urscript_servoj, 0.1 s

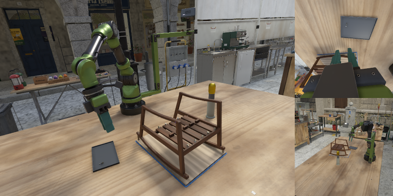R joints 47 25 12 95 -11 69 24, 377 -241 144, 15 14 -98, -98 -10 -17, 25. Camera 871 -317 416, -84 41 -35, 47 88 -9
servoj([0.8252, 0.4408, 0.2031, 1.6500, -0.1930, 1.2114, 0.4184])
rq_move(187)

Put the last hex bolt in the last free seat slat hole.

servoj([0.7909, 0.5700, 0.1282, 1.5658, -0.1851, 1.2181, 0.6136])
